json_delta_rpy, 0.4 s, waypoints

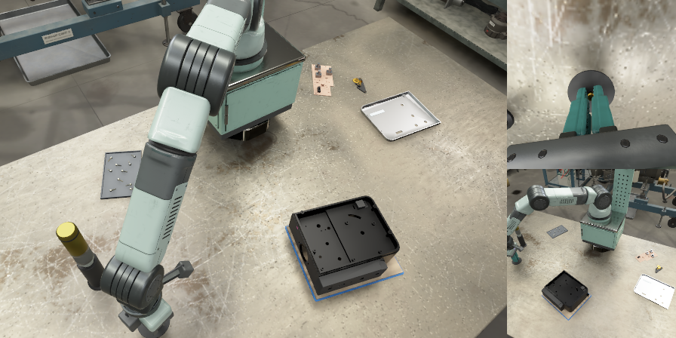R 402 -481 20, 0 0 -100, 97 26 0, 9. Camera 662 -489 829, -46 40 -80, 57 82 8

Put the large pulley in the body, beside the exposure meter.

{"arm": {"position": {"x": -0.3, "y": 0.5, "z": 3.7}, "grip": 0.00}}
